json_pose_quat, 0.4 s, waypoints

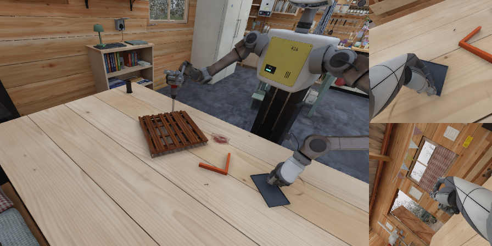R 693 -103 350, 0 97 23, 97 -5 22, 0, tips 25 84 119, 26 83 97, 6 36 63, -12 33 60. L 488 326 17, -9 -37 -93, -92 -32 22, 0, tips 19 -45 122, 20 -56 123, 7 -48 70, -11 -45 62. Base. Camera 1104 475 605, -50 -65 -57, -83 55 9
{"right": {"position": [0.693, -0.103, 0.350], "rotation": [0.487, -0.384, -0.486, -0.616], "gripper": 0.000, "thumb": [0.025, 0.084, 0.119], "index": [0.026, 0.083, 0.097], "middle": [0.006, 0.036, 0.063], "ring": [-0.012, 0.033, 0.060]}, "left": {"position": [0.488, 0.326, 0.017], "rotation": [0.180, 0.809, -0.556, 0.067], "gripper": 0.000, "thumb": [0.019, -0.045, 0.122], "index": [0.020, -0.056, 0.123], "middle": [0.007, -0.048, 0.070], "ring": [-0.011, -0.045, 0.062]}, "base": [0.000, 0.000, 0.000]}

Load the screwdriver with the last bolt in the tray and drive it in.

{"right": {"rotation": [0.486, -0.385, -0.488, -0.614], "thumb": [0.028, 0.096, 0.109], "index": [0.025, 0.077, 0.096], "middle": [0.006, 0.039, 0.060], "ring": [-0.013, 0.035, 0.057]}, "left": {"position": [0.489, 0.326, 0.025], "rotation": [0.180, 0.808, -0.557, 0.067], "thumb": [0.019, -0.049, 0.120], "index": [0.021, -0.052, 0.121], "middle": [0.007, -0.048, 0.069], "ring": [-0.011, -0.045, 0.061]}}
